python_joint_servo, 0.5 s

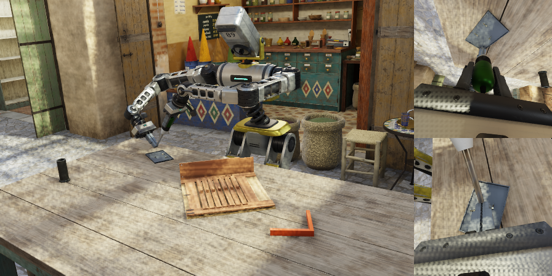R joints 55 77 -76 88 -49 68 -97, 392 -332 62, 0 70 -71, 100 0 0, 2. L joints 86 -5 -86 80 88 -58 -6, 391 -232 185, 1 -59 -81, 100 0 1, 36. Torso joints 364. Base. Camera 1705 1019 677, -75 -59 -30, -60 80 -6
right.servo_j([0.956, 1.346, -1.319, 1.528, -0.853, 1.190, -1.700])
right.gripper.move(0.002)
left.servo_j([1.493, -0.091, -1.497, 1.394, 1.542, -1.013, -0.107])
left.gripper.move(0.036)
torso.move(0.364)
base.move(0.000, 0.000, 0.000)

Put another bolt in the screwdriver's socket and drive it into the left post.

right.servo_j([0.955, 1.346, -1.316, 1.529, -0.844, 1.193, -1.703])
right.gripper.move(0.000)
left.servo_j([1.496, -0.079, -1.493, 1.411, 1.542, -1.017, -0.102])
left.gripper.move(0.026)
